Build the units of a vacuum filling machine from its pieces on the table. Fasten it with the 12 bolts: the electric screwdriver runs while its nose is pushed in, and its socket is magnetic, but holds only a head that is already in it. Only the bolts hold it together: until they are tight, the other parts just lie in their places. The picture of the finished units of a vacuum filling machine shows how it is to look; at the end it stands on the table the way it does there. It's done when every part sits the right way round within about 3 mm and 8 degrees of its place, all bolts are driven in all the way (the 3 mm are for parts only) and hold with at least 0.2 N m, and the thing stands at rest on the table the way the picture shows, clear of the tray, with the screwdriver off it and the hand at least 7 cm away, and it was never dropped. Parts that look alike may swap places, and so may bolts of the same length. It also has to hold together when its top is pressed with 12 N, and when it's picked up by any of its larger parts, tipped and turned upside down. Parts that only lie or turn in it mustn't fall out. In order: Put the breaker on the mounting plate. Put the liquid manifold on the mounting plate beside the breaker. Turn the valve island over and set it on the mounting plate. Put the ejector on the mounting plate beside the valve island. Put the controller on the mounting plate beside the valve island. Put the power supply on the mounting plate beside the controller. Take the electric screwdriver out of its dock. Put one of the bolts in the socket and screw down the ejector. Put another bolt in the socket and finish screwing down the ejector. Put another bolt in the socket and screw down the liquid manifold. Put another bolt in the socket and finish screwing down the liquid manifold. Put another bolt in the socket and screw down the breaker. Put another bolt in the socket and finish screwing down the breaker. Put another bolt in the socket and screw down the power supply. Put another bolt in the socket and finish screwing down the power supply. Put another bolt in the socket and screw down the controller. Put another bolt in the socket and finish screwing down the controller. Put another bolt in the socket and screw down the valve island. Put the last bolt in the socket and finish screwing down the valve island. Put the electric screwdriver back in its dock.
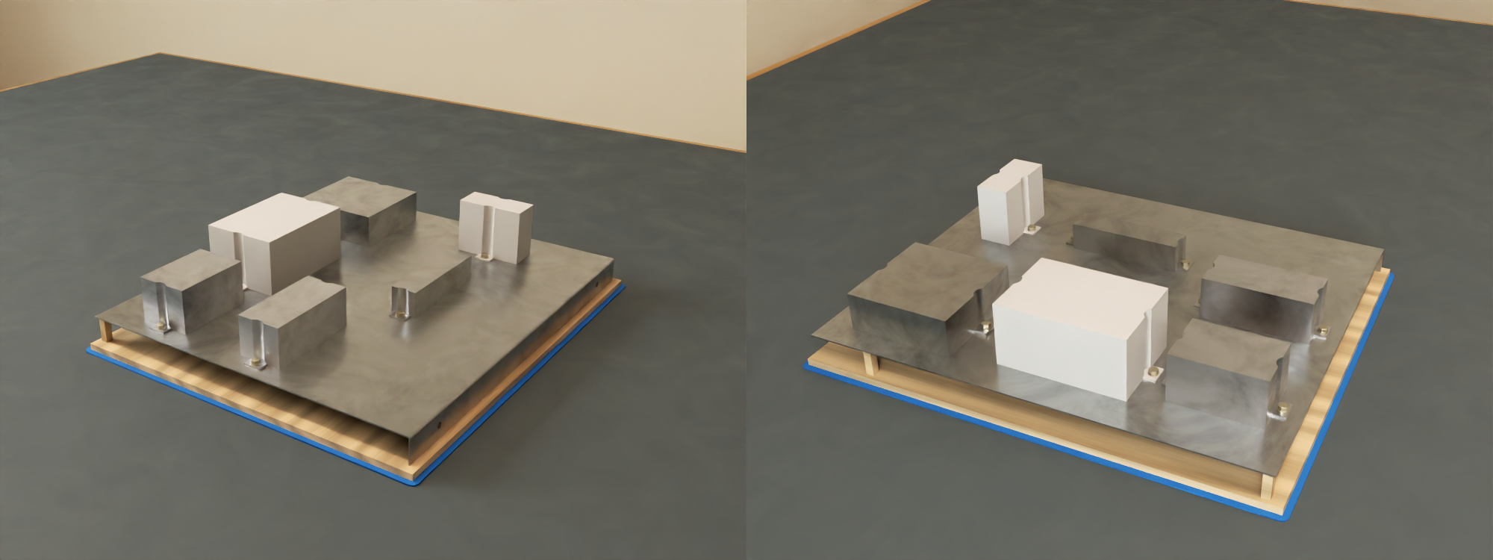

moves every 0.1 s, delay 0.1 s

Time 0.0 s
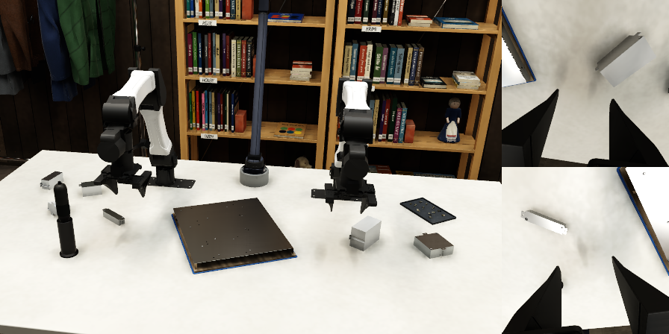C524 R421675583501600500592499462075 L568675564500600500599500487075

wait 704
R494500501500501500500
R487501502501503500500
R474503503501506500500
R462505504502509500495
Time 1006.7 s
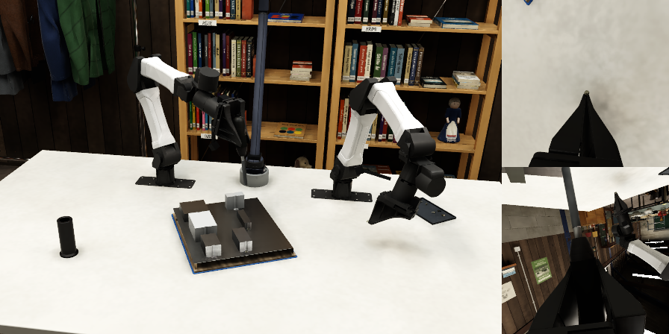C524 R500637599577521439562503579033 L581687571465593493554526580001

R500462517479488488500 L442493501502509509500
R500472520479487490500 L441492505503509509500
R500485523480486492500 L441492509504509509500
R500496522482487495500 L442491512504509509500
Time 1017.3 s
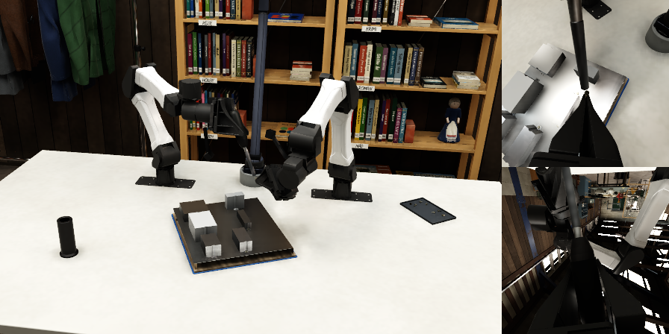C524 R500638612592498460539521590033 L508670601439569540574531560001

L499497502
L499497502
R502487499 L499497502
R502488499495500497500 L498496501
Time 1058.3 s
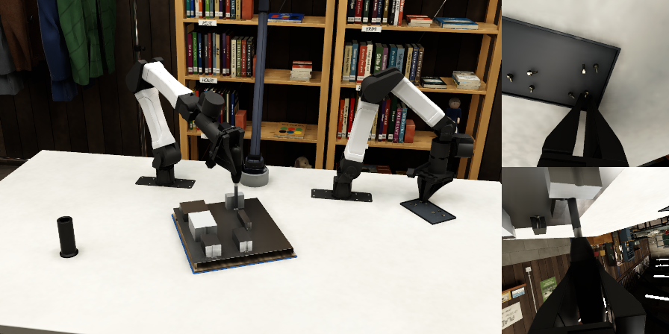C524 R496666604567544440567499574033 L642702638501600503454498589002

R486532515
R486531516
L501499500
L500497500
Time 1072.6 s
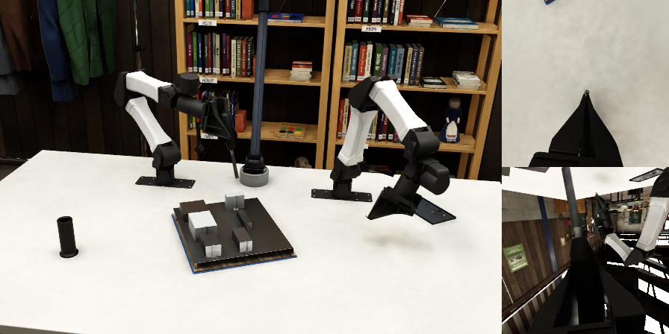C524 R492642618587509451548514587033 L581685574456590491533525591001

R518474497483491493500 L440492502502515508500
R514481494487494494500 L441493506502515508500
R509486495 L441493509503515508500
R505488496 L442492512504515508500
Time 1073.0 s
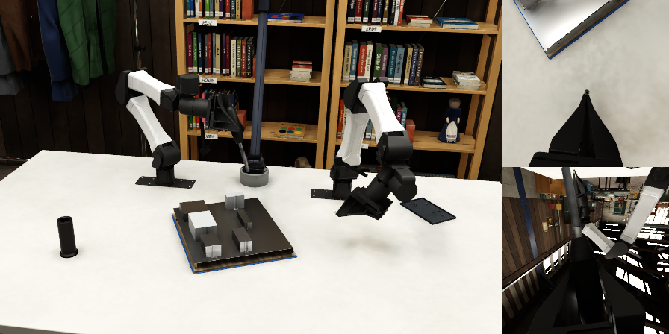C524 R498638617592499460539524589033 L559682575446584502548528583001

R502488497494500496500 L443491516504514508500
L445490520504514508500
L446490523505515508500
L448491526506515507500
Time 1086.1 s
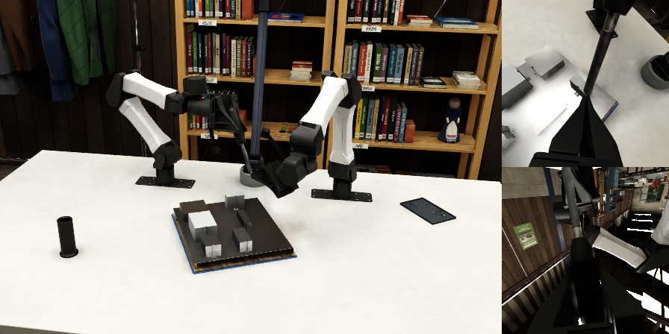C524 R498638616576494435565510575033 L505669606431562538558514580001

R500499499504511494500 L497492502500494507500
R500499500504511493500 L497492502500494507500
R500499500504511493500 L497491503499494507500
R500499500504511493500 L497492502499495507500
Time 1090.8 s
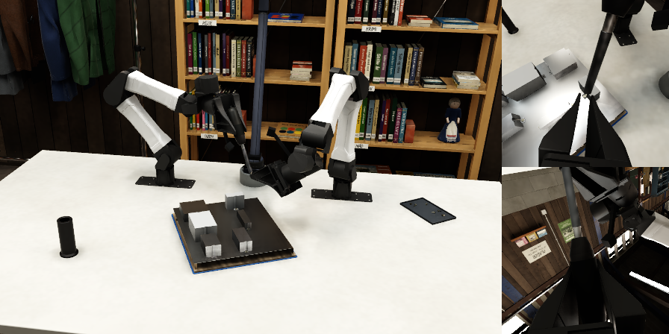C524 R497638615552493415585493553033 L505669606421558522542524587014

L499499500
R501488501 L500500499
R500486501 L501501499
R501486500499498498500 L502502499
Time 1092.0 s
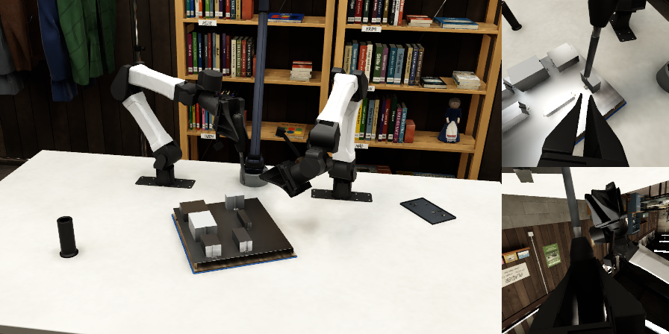C524 R498645611566523429572507569033 L511668603421558522542524588010

R495506500512491505500
R495507501512493503500
R497510500508495501500
R500513499503497498500
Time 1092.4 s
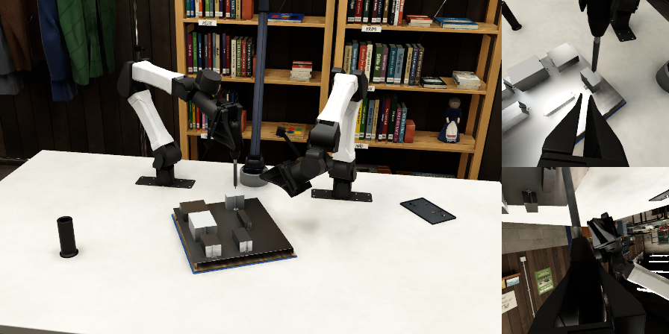C524 R495652612569542441564500576033 L511668603421558522542524588010

R502513497
R504512496
R505508495497500496500
R505503494
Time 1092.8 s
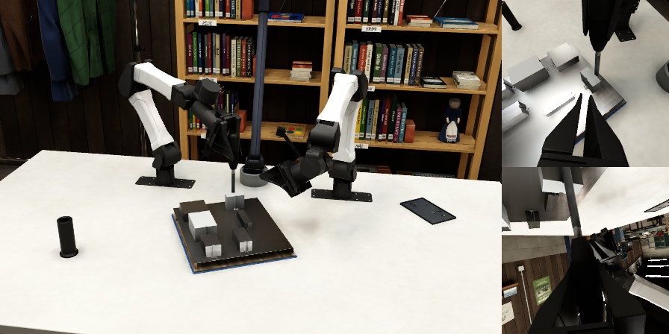C524 R494660613570544443564499577033 L511668603421558522542524588010

R505498494
R505495495
hold
hold
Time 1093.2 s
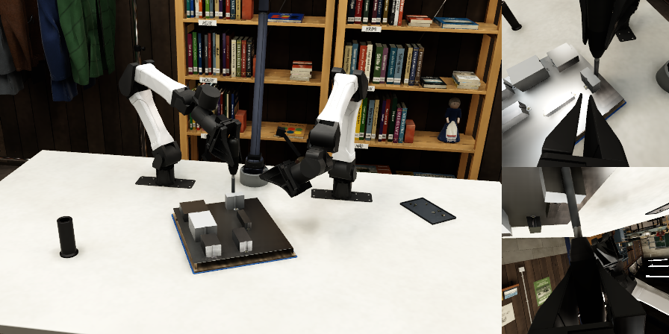C524 R494663612570544443564499577033 L511668603421558522542524588010

hold
hold
hold
hold
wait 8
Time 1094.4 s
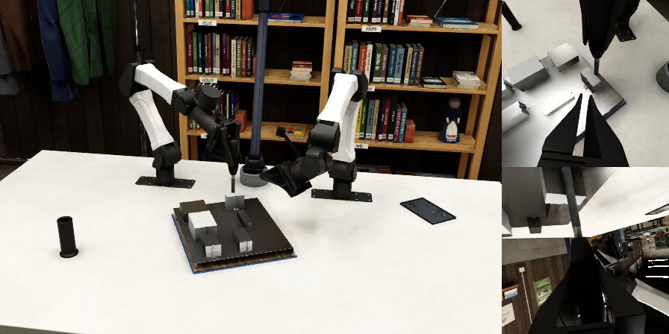C524 R494663612570544443564499577033 L511668603421558522542524588010

hold
hold
hold
hold
hold
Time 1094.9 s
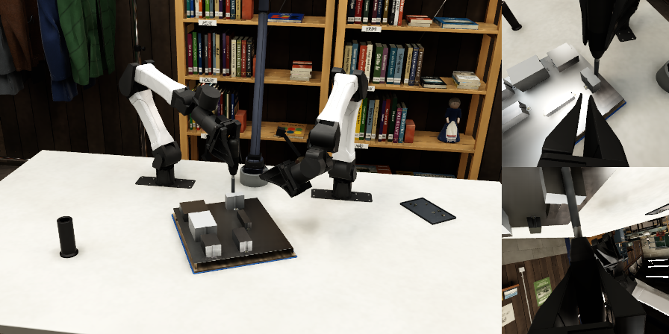C524 R494663612570544443564499577033 L511668603421558522542524588010

hold
hold
hold
hold
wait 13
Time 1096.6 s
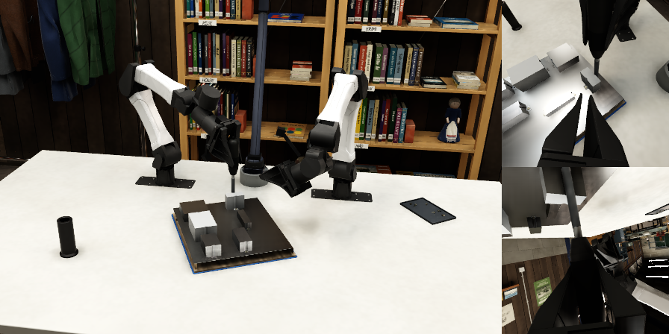C524 R494663612570544443564499577033 L511668603421558522542524588010

hold
hold
hold
hold
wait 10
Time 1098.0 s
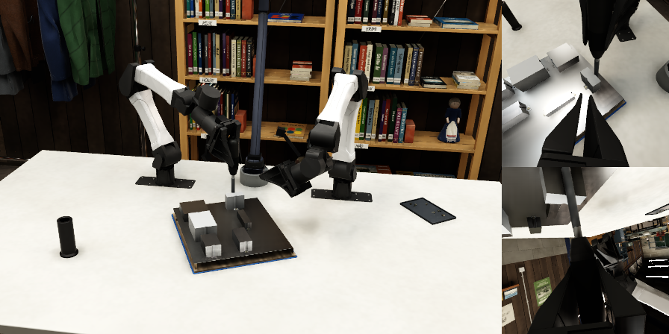C524 R494663612570544443564499577033 L511668603421558522542524588010

hold
hold
hold
hold
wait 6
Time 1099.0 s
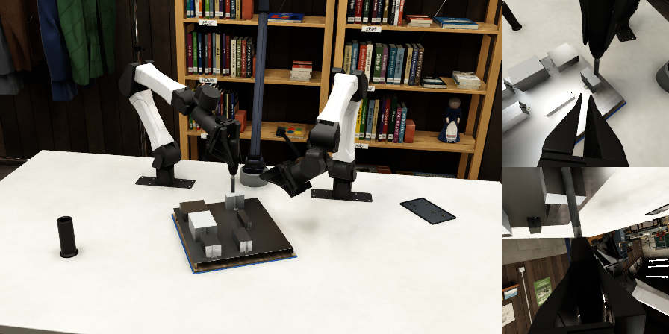C524 R494663612570544443564499577033 L511668603421558522542524588010

hold
hold
hold
hold
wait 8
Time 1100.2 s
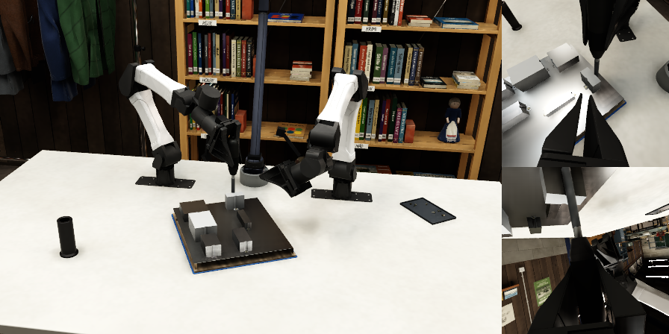C524 R494663612570544443564499577033 L511668603421558522542524588010

hold
hold
hold
hold
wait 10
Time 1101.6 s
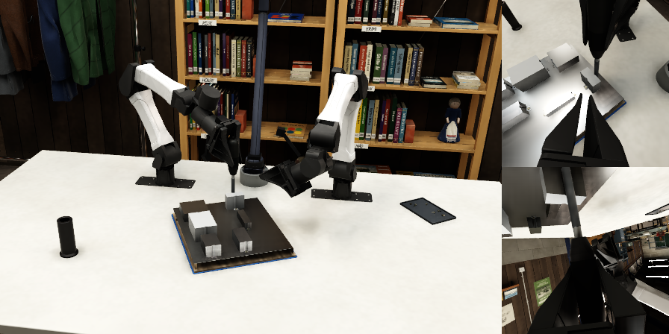C524 R494663612570544443564499577033 L511668603421558522542524588010

hold
hold
hold
hold
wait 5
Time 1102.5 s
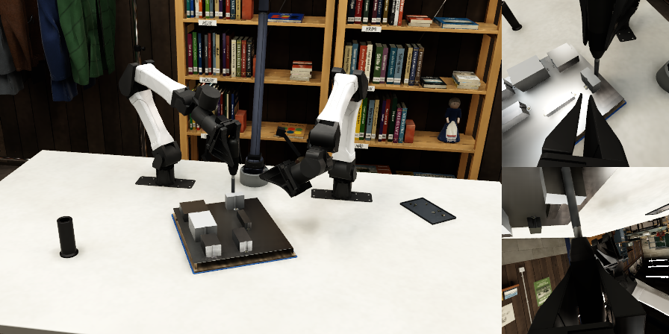C524 R494663612570544443564499577033 L511668603421558522542524588010

hold
hold
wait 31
R505488495 L501500499
R506488492 L503501494499499499500
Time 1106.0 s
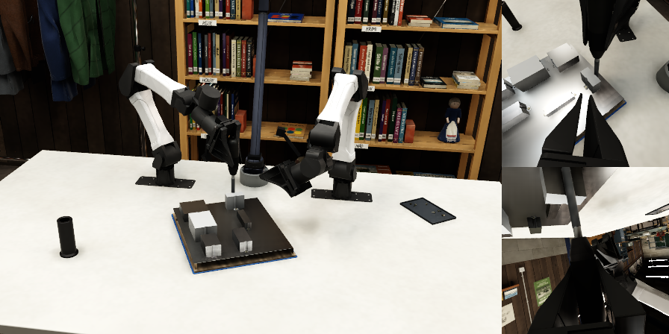C524 R494663612570544443564499577033 L511668603421558522542524588010

R507488490 L508503486498496498500
R507488490 L517506474496492495500
R506488492496501495500 L526510464494490493500
R506487493 L533512459493488492500
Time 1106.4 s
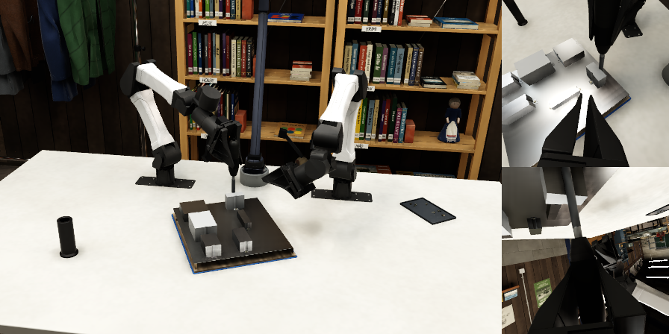C524 R494664611569545444564498577033 L515670596423562514537526589010

R506488493 L539513458494487491500
R506488493495500495500 L543512461495487490500
L545512466495488490500
R506488494 L548512470496488490500
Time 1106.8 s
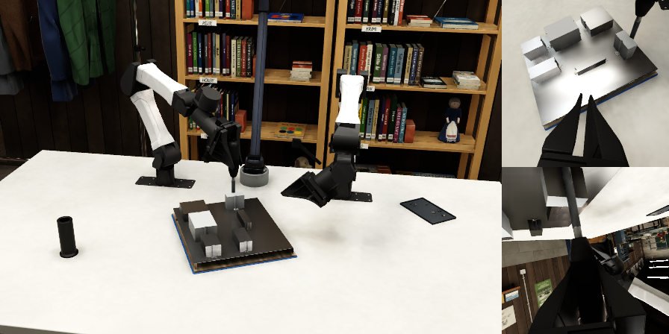C524 R494664611569545444564497577033 L530674581430571497525529592010

L551512472496489490500
R506489494495500496500 L553511474497489490500
R506490494 L554511477498489489500
R504492495496500497500 L555511481499489489500
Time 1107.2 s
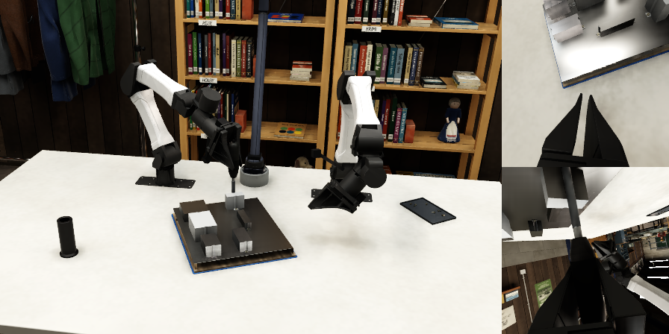C524 R494665611569545444564498577033 L549679571441579484515531594010

R503493498 L556511485499490490500
R501497500497500499500 L557510490500490490500
R499502502499499501500 L558510494501490490500
R499502502 L558510498502490490500
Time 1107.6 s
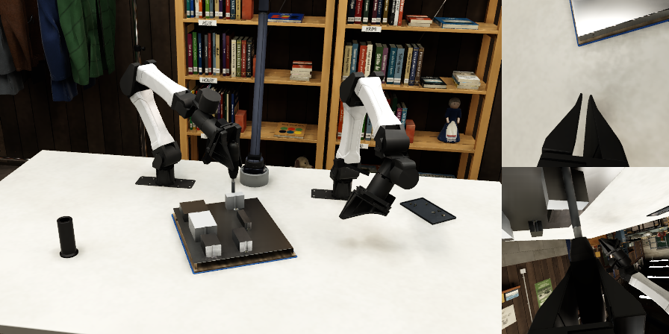C524 R494665612569544443564499577033 L570682566455586476506530595010

L558510501502490491500
L558508504503491491500
R499502501 L558507508503491491500
R499502501501500501500 L556507512504491491500
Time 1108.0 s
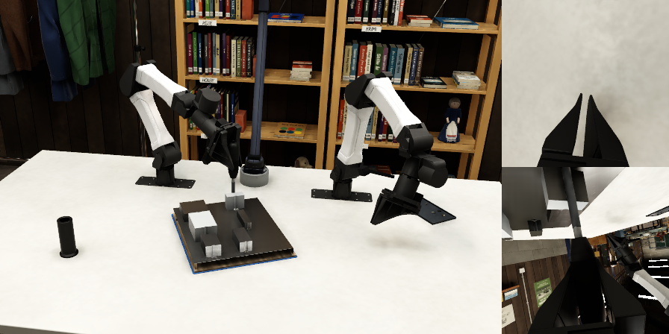C524 R494666612570544443564499577033 L592686567469592474498527596010

L554508516505491492500
L554508520506491492500
L553508524506491492500
L551507528506492493500
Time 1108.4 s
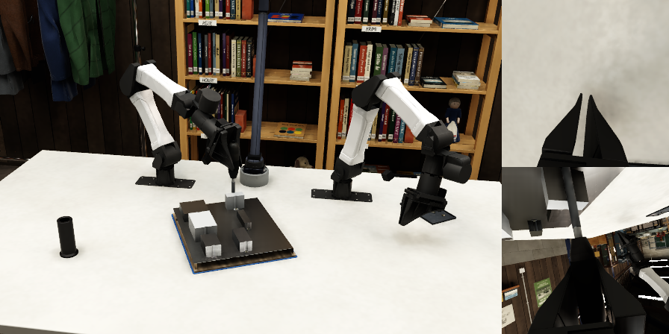C524 R494666612570544443564499577033 L613688573483596477489521597010

L549507531507492494500
L548506534507492494500
L546506537508492495500
L543505539508492495500
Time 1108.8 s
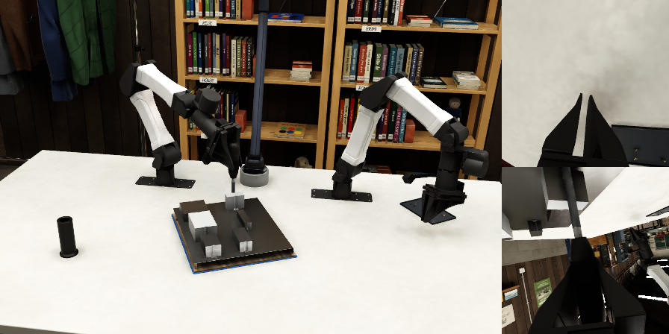C524 R494666612570544443564499577033 L631691585493598484480514597010

L540505542508492496500
L537504546508492497500
L534504547508493497500
L530506546508493498500
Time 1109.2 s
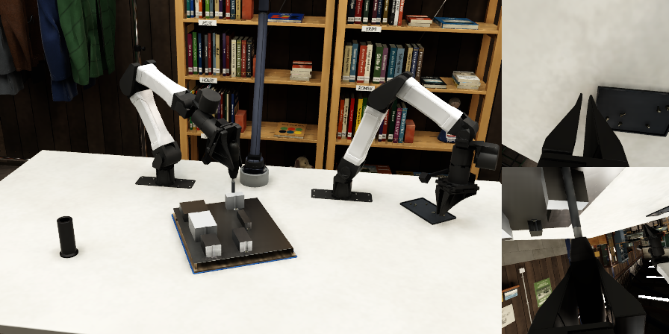C524 R494666612570544443564499577033 L646693601499600494470505595010

L525508542507494498500
L515512528505496499500
L507514515
L502512505
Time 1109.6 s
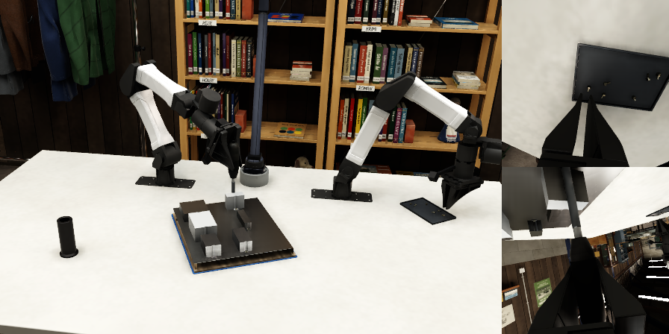C524 R494666612570544443564499577033 L653696614502600502464499593010

L501508502
hold
hold
hold
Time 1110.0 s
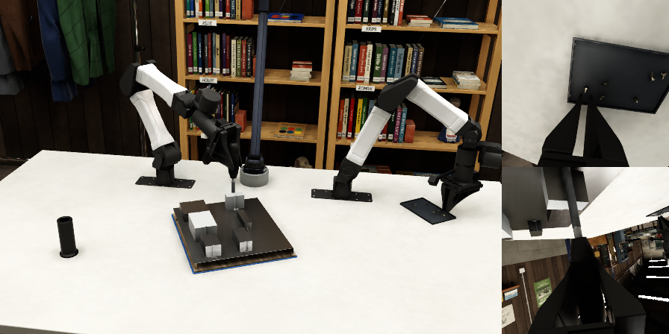C524 R494666612570544443564499577033 L654699615501600502463499593010

hold
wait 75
L501501500500501500500
L501503500500504500500
L501505499501505500500
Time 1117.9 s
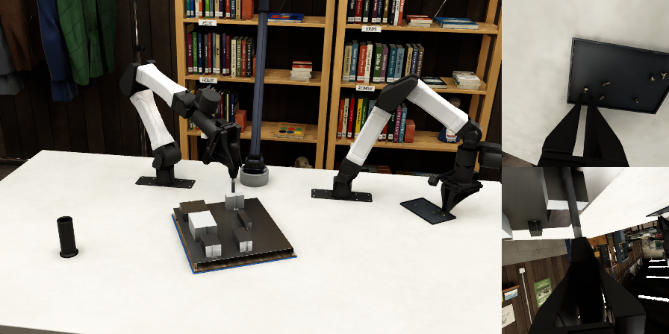C524 R494666612570544443564499577033 L654699615501600502465498594010

L501506499501504500500
L501506499500503500500
L500505500
L500505500
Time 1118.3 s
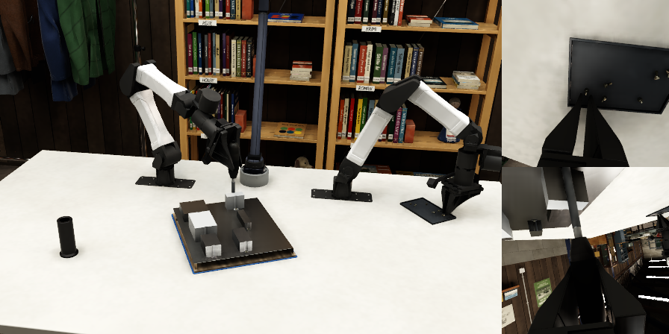C524 R494666612570544443564499577033 L654701615501600502469498595010

L500505500
L501504499
hold
hold
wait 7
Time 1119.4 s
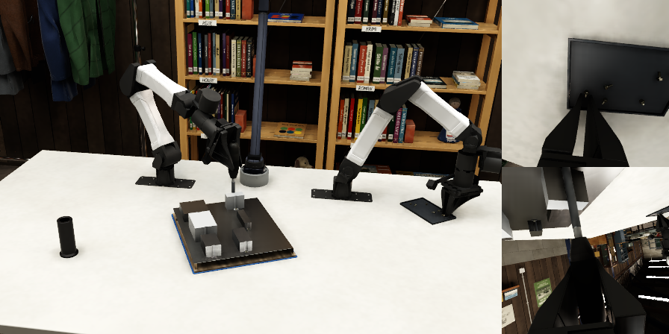C524 R494666612570544443564499577033 L654702615501600503469498595010

hold
hold
hold
hold
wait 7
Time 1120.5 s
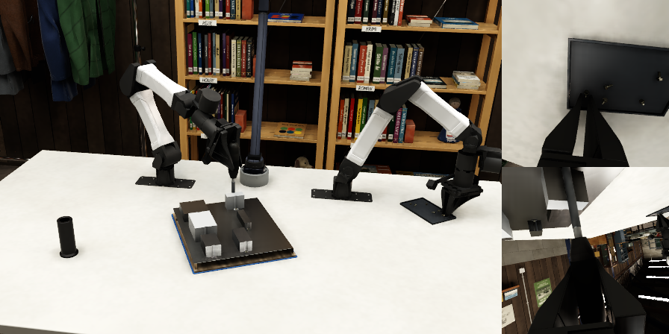C524 R494666612570544443564499577033 L654702615501600503469498595010

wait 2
R498504502 L501501500500497499500
R496507502502501502500 L500500501500493499500
R493515505505501505500 L500500500500493500500
R489523509508501508500 L500500499500495500490
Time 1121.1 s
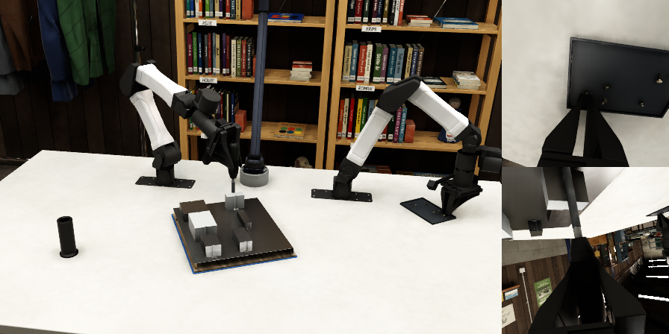C524 R494666612569544443564499577033 L654702615502600503463498593010

R487528512509500509500 L500500500500498500500
R485531514510500510500
R484532514
hold
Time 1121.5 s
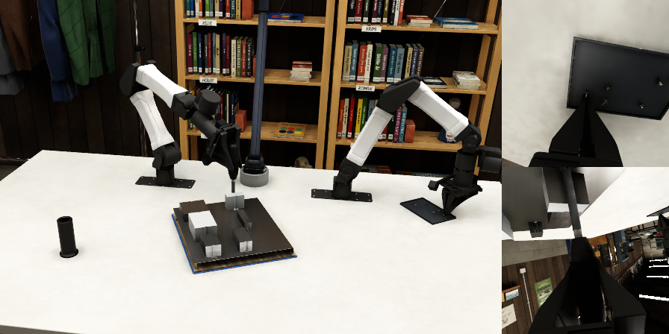C524 R494667612569545443564499577033 L654702615502600503462498592001

L500498500
R485529514 L499497500
L499494500
L500492500
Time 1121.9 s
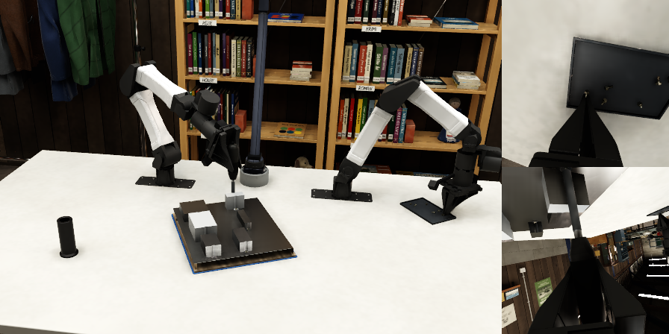C524 R494668612569544443564498577033 L654701615502600503462498592001

L500492500
R485529514 L500494500
L500496500
hold
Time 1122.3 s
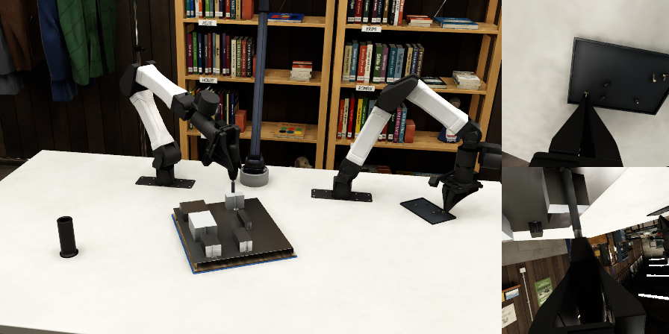C524 R494668612569544443564498577033 L654699615502600503462498592001

hold
hold
R486529514
hold
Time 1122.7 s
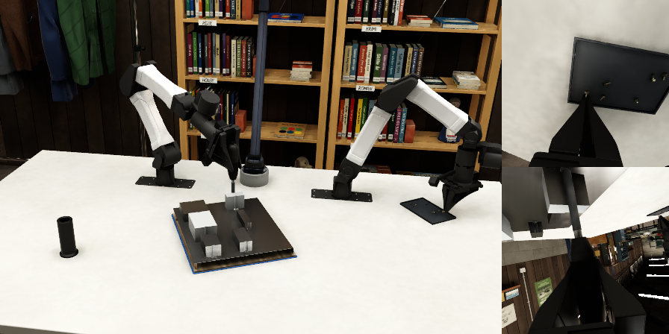C524 R494668612569545443564498577033 L654699615502600503462498592001

R485529513
R485528513510500511500
R485528514
hold
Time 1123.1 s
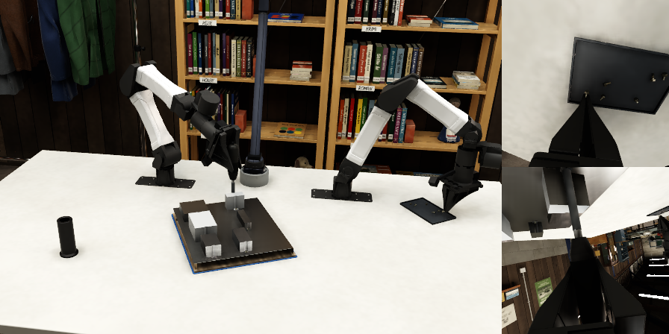C524 R494668612569545443564498577033 L654699615502600503462498592001

hold
R486529514
hold
hold
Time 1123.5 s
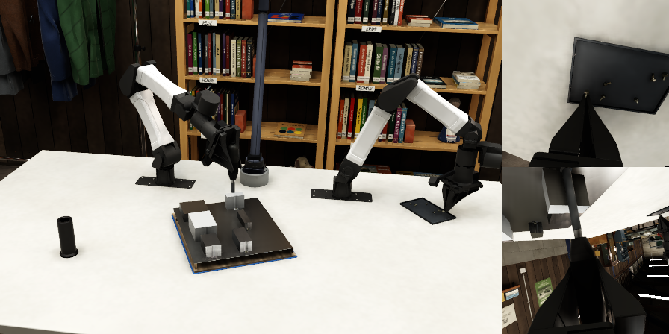C524 R494668612569545443564498577033 L654699615502600503462498592001

hold
hold
hold
hold
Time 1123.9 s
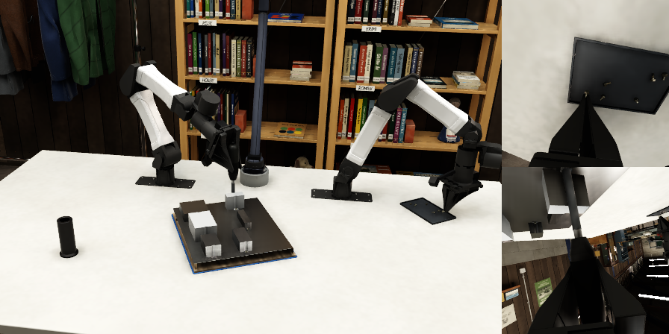C524 R494668612569545443564499577033 L654699615502600503462498592001

hold
hold
hold
R484529513
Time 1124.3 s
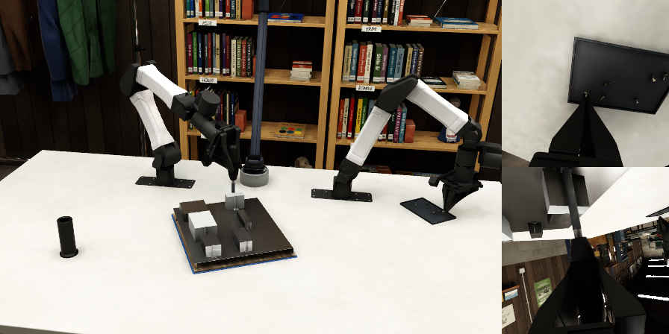C524 R494668612569545444563499577033 L654699615502600503462498592001

R484529513
hold
hold
hold
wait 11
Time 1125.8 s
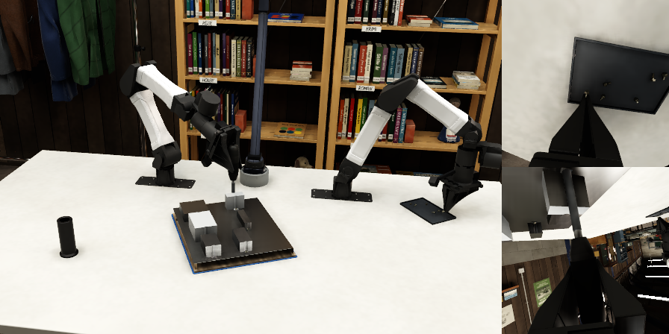C524 R494668612569545444563499577033 L654698615502600503462498592001

hold
hold
hold
hold
